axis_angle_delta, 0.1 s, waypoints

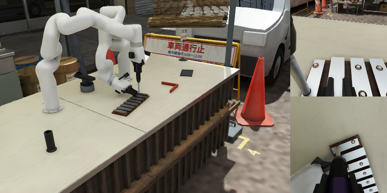R 366 142 192, 1 0 -100, 99 -17 1, 28. L 359 91 41, 90 24 -37, 26 -97 0, 13. Camera 1492 -1143 757, -58 70 -41, 78 63 -3

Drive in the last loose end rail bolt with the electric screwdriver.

right position: 0.0 -0.1 -0.6; rotation: 0.73 -0.23 -0.65 0.7; gripper: 0.0
left position: -0.1 0.1 -0.8; rotation: -0.01 0.95 -0.30 1.1; gripper: 1.3
